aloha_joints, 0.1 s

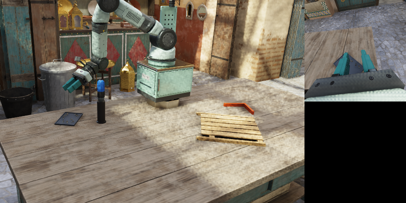R joints 96 53 -16 129 149 67 12, -83 -542 141, 15 -85 -50, -98 -17 0, 36. Camera 1392 -1048 645, -77 54 -35, 56 83 4
[1.671, 0.928, -0.272, 2.255, 2.608, 1.168, 0.204, 0.38]

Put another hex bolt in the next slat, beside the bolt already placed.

[1.679, 1.087, -0.253, 2.180, 2.656, 1.243, 0.170, 0.38]
